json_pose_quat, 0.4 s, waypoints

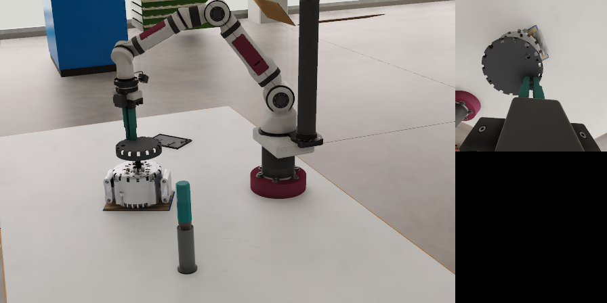R 413 -127 948, -1 -1 -100, 58 -82 0, 7. Camera 748 1583 1561, -32 -87 -36, -93 36 -2
{"arm": {"position": [0.413, -0.127, 0.948], "rotation": [0.005, 0.953, 0.303, -0.008], "gripper": 0.007}}

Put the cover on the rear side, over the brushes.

{"arm": {"position": [0.424, -0.116, 0.932], "rotation": [0.004, 0.949, 0.316, -0.003], "gripper": 0.000}}
